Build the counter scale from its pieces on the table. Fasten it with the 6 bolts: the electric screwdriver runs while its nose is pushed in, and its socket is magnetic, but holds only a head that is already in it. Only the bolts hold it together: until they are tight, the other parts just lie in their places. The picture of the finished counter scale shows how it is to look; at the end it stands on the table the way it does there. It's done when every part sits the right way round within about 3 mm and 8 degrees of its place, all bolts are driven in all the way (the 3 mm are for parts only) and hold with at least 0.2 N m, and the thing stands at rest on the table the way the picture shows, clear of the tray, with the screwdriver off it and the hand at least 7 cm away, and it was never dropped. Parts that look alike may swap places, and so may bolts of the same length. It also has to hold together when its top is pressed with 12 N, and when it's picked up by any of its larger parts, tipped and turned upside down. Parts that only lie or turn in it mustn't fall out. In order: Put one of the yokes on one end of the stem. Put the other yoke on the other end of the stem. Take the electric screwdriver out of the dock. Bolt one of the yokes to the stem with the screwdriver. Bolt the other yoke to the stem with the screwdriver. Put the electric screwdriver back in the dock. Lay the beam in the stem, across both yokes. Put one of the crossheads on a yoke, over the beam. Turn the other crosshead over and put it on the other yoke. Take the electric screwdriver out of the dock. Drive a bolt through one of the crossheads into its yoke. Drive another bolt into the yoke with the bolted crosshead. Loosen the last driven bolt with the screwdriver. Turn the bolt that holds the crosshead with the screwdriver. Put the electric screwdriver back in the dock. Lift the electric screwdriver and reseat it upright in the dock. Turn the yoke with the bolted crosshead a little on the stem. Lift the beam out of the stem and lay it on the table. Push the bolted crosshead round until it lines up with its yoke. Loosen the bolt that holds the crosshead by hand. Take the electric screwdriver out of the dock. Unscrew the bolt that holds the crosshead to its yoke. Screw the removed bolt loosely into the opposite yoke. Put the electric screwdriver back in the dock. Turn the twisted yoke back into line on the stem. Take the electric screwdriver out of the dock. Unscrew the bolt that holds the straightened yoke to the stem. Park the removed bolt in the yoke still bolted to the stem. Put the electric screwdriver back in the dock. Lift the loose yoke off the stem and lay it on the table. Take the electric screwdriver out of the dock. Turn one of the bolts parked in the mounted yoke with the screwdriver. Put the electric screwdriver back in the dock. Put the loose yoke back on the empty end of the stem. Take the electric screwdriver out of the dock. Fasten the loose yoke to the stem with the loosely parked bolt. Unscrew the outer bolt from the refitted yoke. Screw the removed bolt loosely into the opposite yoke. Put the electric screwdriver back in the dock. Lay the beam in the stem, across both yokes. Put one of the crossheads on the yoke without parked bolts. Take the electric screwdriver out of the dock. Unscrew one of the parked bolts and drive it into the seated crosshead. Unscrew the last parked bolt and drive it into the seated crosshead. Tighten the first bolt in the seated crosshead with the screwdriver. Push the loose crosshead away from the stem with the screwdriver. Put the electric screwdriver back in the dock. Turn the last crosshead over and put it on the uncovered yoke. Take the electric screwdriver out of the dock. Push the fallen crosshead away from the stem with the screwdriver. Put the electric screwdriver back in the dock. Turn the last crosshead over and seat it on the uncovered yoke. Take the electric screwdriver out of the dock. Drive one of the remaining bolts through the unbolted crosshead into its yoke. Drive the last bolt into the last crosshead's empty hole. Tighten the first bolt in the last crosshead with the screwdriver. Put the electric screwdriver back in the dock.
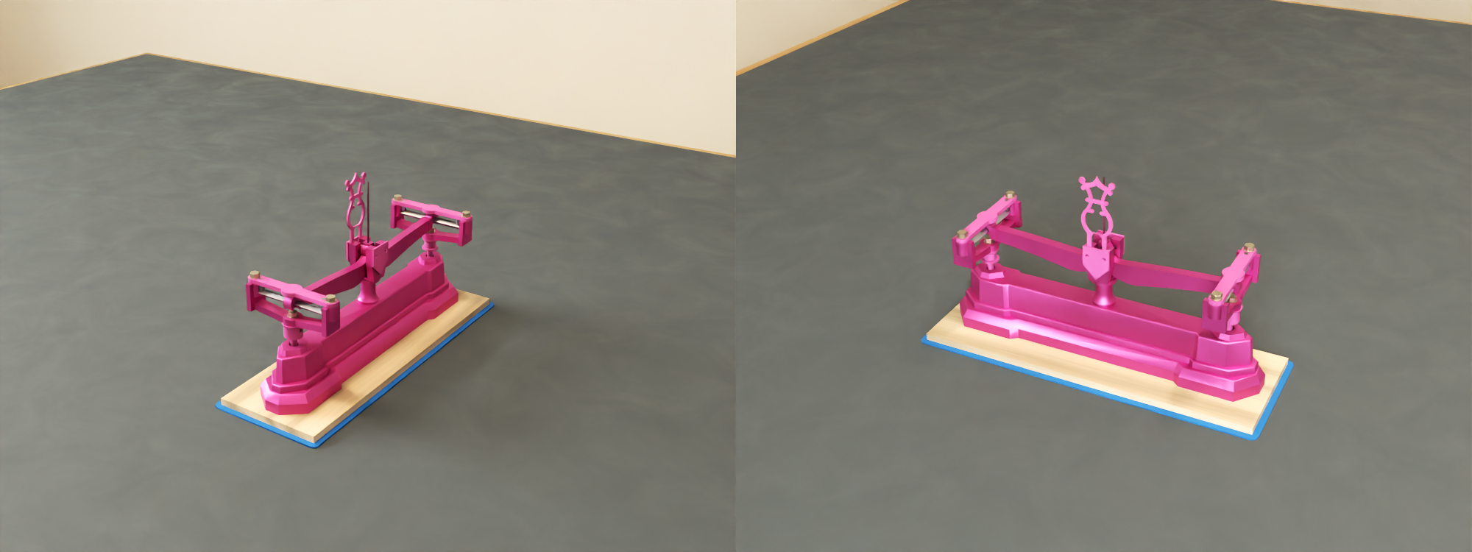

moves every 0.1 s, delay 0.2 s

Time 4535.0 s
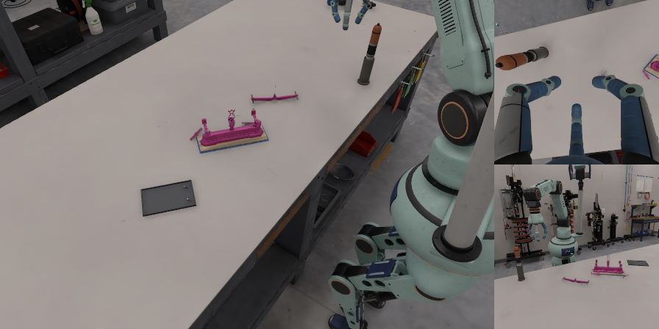C546 R582643546503600496402502482055t500464646i531518646m469518647e600560466

R542501524503513501500
R537503521503511501500
R529504517502509501500
R519504512501507500500
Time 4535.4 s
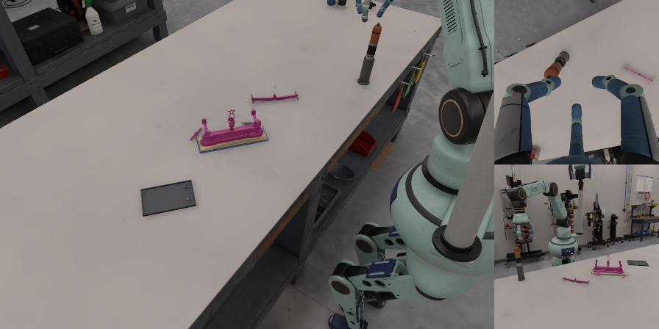C546 R601643557501600499400501502055t500464646i531518646m469518647e607564472

R511503507500505500500
R504502503
hold
hold
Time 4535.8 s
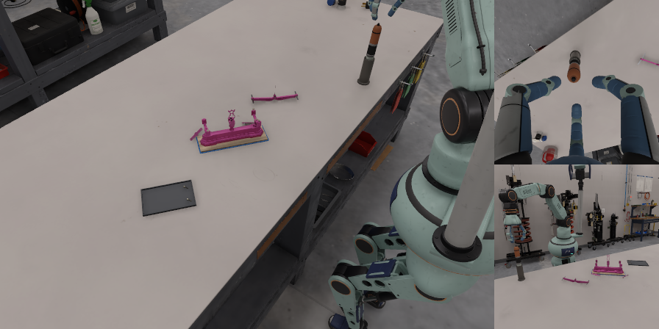C546 R608644561500600500401500511055t500464646i531518646m469518647e610567476

hold
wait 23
R500502500t500501500i498498500m502499500
R499506500t500505499i493496498m507496498
R499512499t500509498i488493496m512493496
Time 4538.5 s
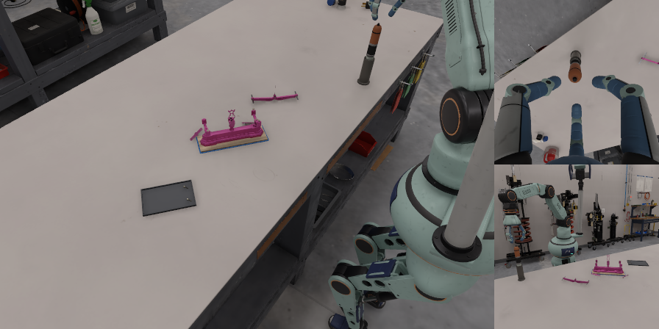C546 R608644561500600500401500511055t500464646i531518646m469518647e610566475

R499520498501500500500t500513496i484491494m516491494
R499527499t500497501i505503502m496502502
R498533499
R498536500
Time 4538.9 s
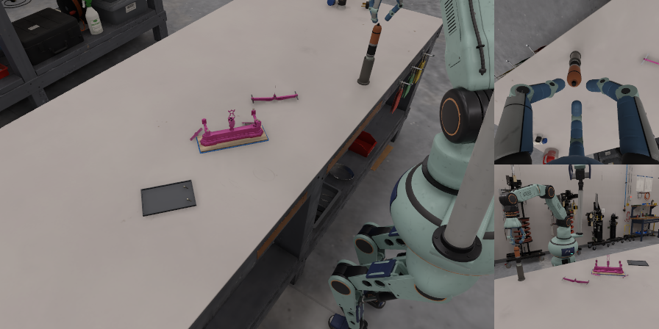C546 R608651561500600501401500511028t500475643i518510642m482510642e610567476

R499534500t500498501i504502501
R500531500m498501500
R500526500
R500520500
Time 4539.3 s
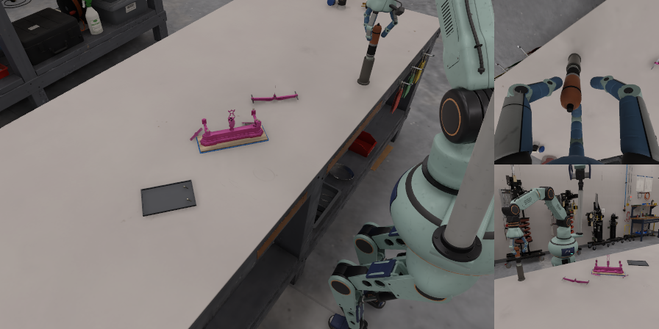C546 R607666561500600500401500511050t500467646i529517646m472516647e609572480

R501515500
R501510500
hold
hold
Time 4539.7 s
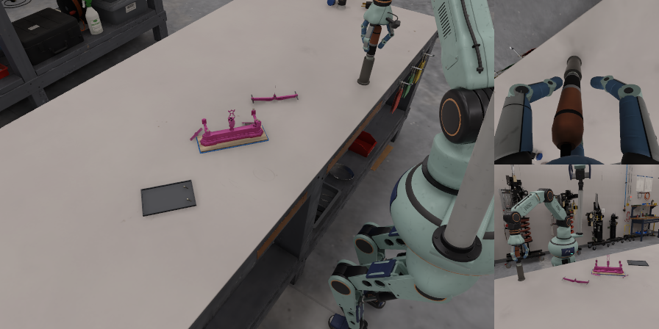C546 R607675561500600501401500511050t500467647i529516646m471517646e609574482

hold
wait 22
R500501501
R501503501
R501505501
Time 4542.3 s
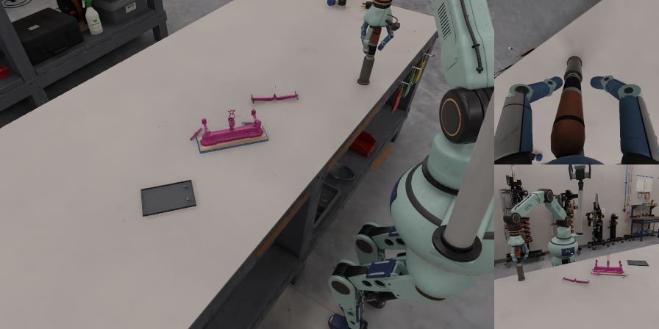C546 R607675561500600501401500511050t500467647i529516646m471517646e609575482

R501506501
R500505501
R500505501
hold
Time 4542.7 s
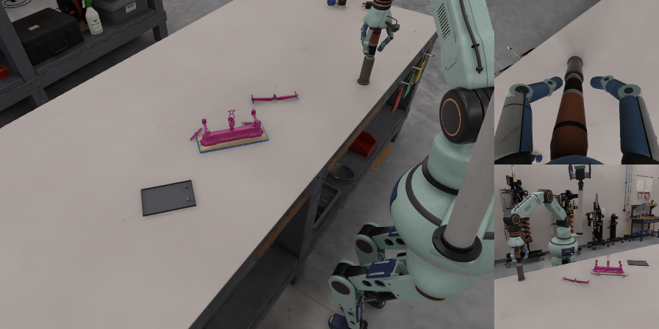C546 R608677561500600501401500511050t500467647i529516646m471517646e609576483

Rt500502499i497498499m503499499
Rt500511497i486492495m514492495
Rt500521492i474485488m526485488
Rt500526488i469482481m531482481
Rt500497502i510506505m490505505
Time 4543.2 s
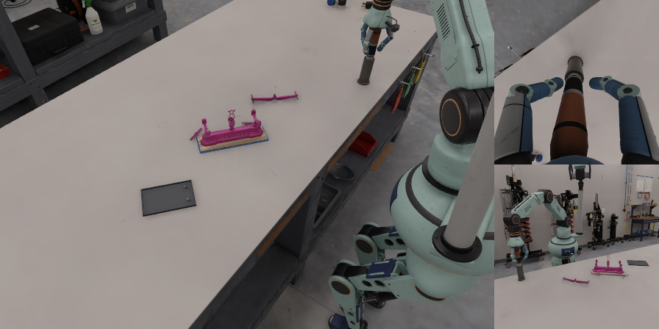C546 R608677562500600501401500511033t500473645i520512644m480512644e609576483

Rt500495503i513507506m486507507
Rt500501500i502501502m497501503
Rt500510496i488493495m512493495
Rt500516494i479488490m521488490
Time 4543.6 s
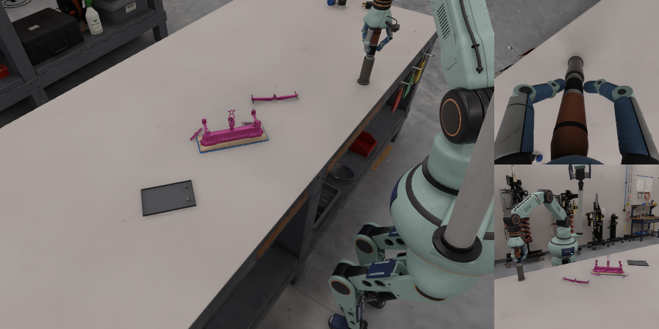C546 R608677561501600501401500511035t500472646i521512645m479512645e609576483

R500500501500500500500t500514495i485491493m515492493
Rt500514495i487492494
Rm512493494
Ri487491493m511493494
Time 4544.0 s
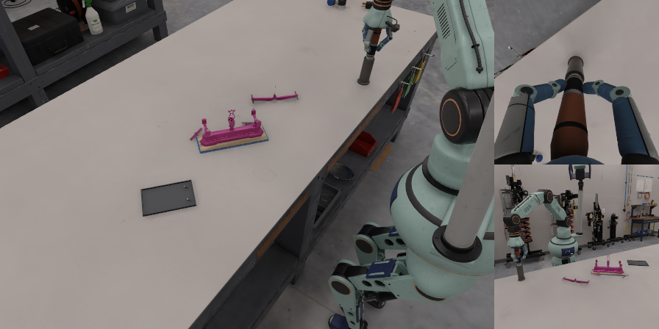C546 R608677562501600501401501511024t500474646i515509644m486508644e609576483

hold
Rt500511496i491493495m508495496
Rt500507497i495496497m504497498
Rt500505498i498497499m500499500
Rt500503499i500499500m498500501
R499502500t500502499i501499500m497501501
R499504499t500502500i502500501m497501501
R499505499t500505498i498498499m502499499
R499505499500500501500t500510497i491496496m509496496
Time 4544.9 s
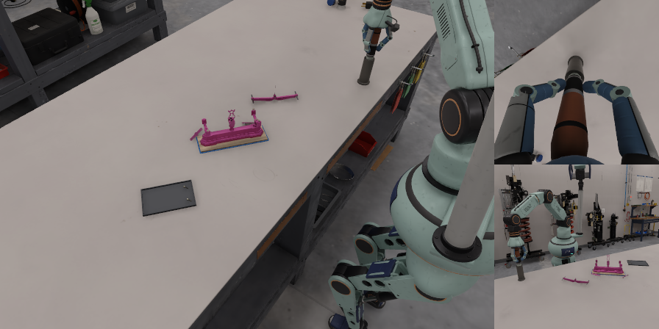C546 R608677562501600501401501511028t500473646i517509645m483509645e609576483

R499505500t500513495i487493493m513493493
R499505500t500513495m511494494
Rt500519492i482489489m517490490
Rt500525488i476486483m523487484
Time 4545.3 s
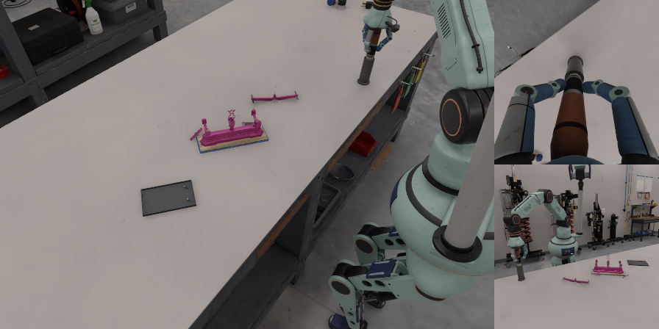C546 R608677562500600501401500511023t500474646i514509644m486508644e609576483

Rt500529484i472483478m527484478
Rt500530484i471483477m528484478
Ri472482477m527483478
Rt500529484
hold
R499502499i472481477
R499499499
R499494499
R499486499i473481477
R499477499
R500471499i473480477m527482477
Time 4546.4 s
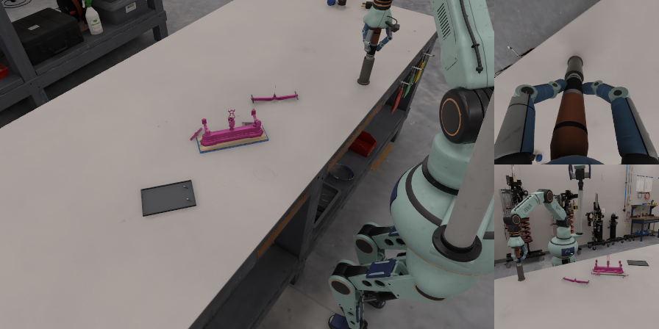C546 R607675561500600501401500511022t500475646i513509644m486508644e609574482

R501467500
R502465499499500500500i474480477
R501464499
R500466500
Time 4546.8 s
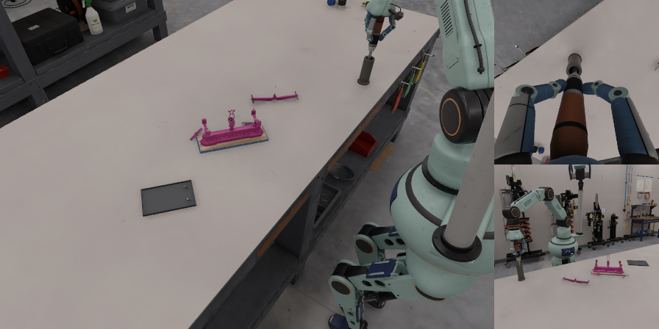C546 R608663561500600501401500511022t500475646i513509644m486508644e609569478

R500469501i474479477
R500475501
R500483500
R500490500t500530483m527482478
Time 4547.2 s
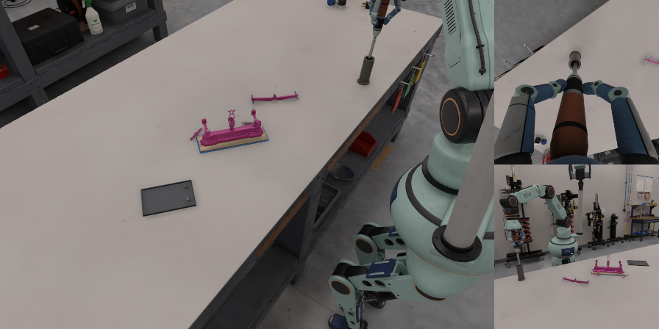C546 R608649561500600501401500511022t500475646i514509644m486508644e610566476

hold
hold
hold
hold
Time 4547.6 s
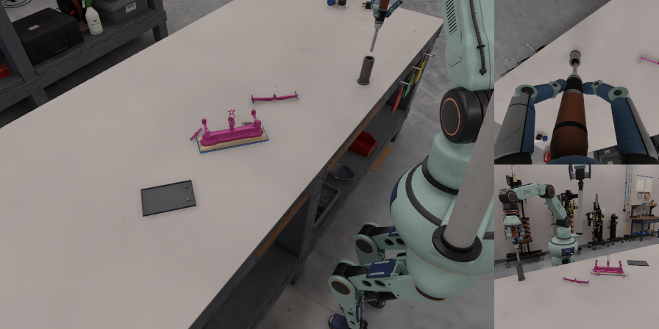C546 R608645561500600500401500511022t500475646i514509644m486508644e610566475

Rm526482478
hold
Ri475479478
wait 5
Ri475478478
Rm526482479
Rt500531482
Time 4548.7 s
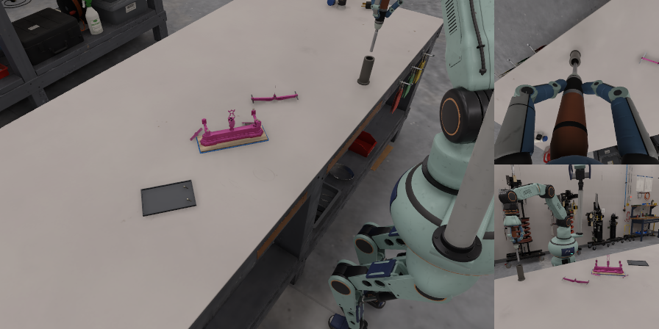C546 R608645561500600500401500511022t500475646i514508644m486508644e610566475

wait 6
Rm525482479
Ri475478478
hold
hold
R499498500500502500500
R498498499500506500500
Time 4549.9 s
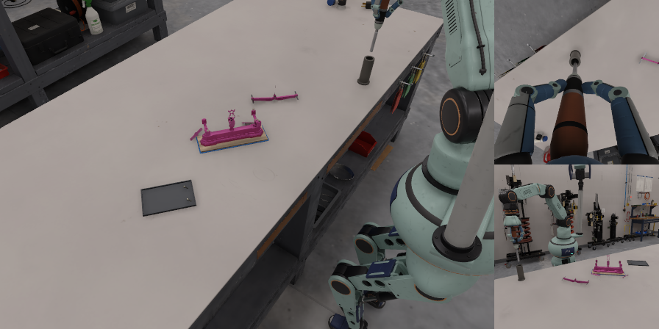C546 R608645561500600500401500511022t500475646i514508644m486508644e610566475

R497498498500510500500
R495497496501517500500
R492496494501523499500t500532481
R488495490501528499500i476478478
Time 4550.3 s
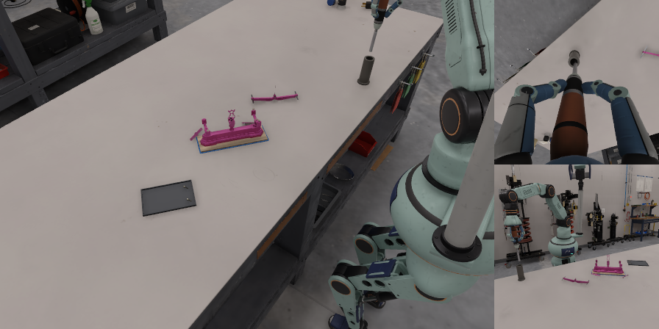C546 R607645561500600501403500523022t500475646i514508644m486508644e610566475

R484495487501532500500t500531482m525482480
R479496482500533500500
R474496479500532500500
R469497476500532500500
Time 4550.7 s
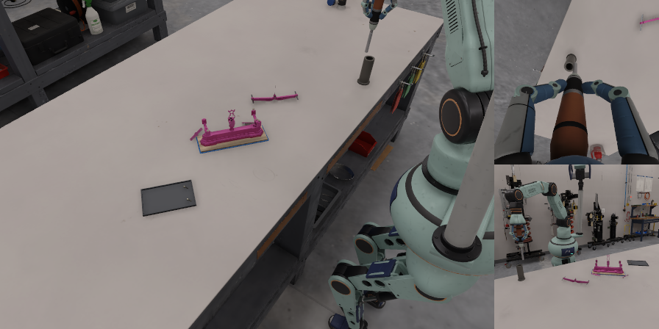C546 R599643555502600502426500568022t500475646i514508644m486508644e606561469

R465498473499532500500
R463498470499529500500
R461498468499527500500m524482480
R460500467499525500500
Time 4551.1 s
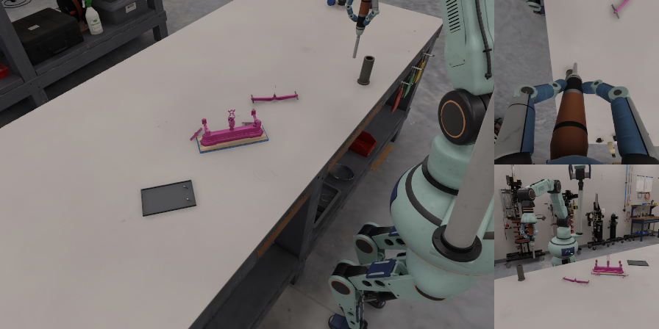C546 R587642545503600501460500592022t500475646i514508644m486508644e602557463

R460502467499523500500
R459502468499521501500
R459502468499520501500
R459502468499520500500
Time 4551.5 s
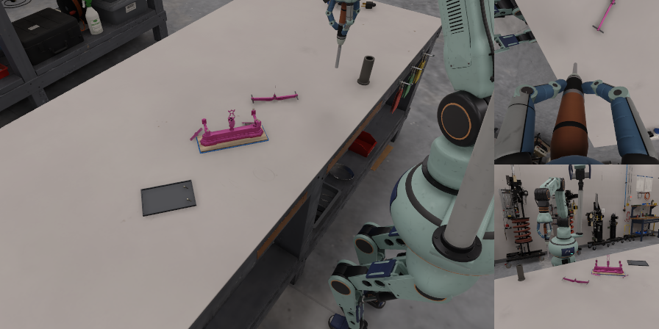C546 R567643528503600499500501600022t500475646i514508644m486508644e595551452

R459503467499519500500
R459504467500519500500
R459504467500520501500
R461504467500520501500
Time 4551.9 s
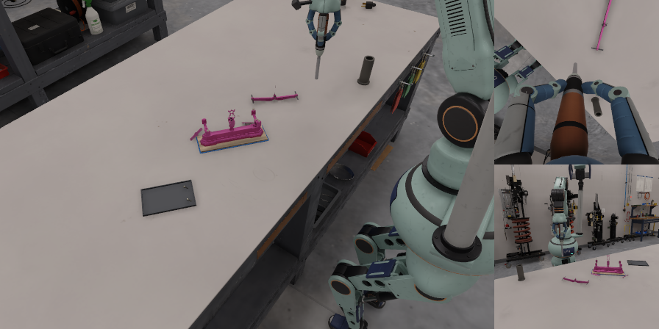C546 R549645513504600498530501595022t500475646i514508644m486508644e590550446

R462506466500520501500
R463507467500522501500
R463507468500524501500i477477479
R464507468500526501500
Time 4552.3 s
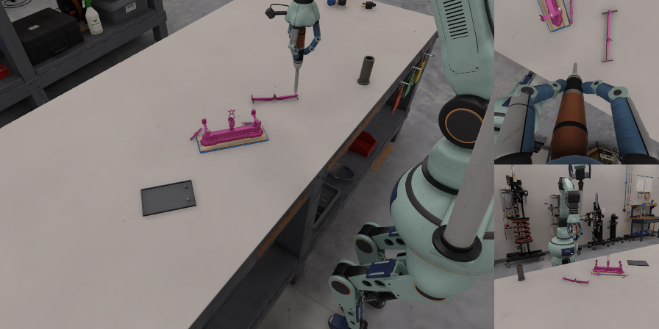C546 R532648498503600498558500581022t500475646i514508644m486508644e585550441

R466507469500528501500m523482481
R469507471500531501500
R474507475500532501500
R479507480500532501500
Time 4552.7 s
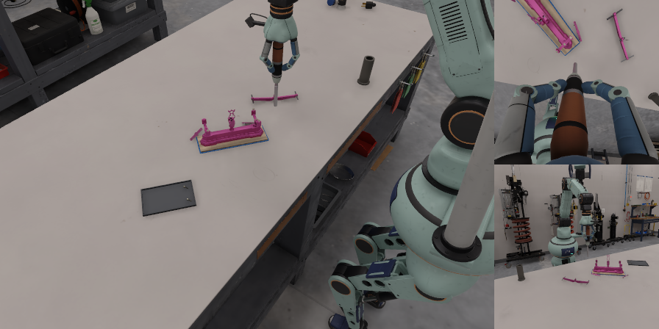C546 R517651484501600498587500550022t500475646i515508644m486507644e579552438

R485505485500531501500
R490504489501528501500
R493504492501522500500
R495503495500515500500m523481481
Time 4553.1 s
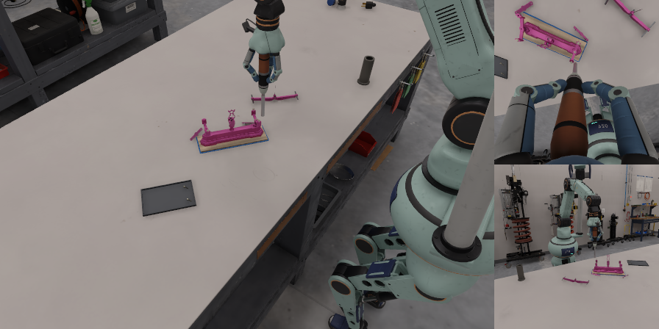C546 R509654477500600499600500505022t500475646i515508644m486507644e576553436

R497501498500509501500
R499500499500504501500
hold
hold
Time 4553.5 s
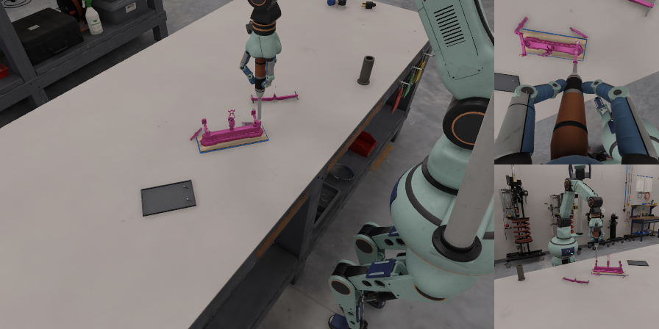C546 R508655476499600499599501489022t500475646i515508644m486507644e575553436

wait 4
Rm522481481
R501499500500501500500
hold
R500499500
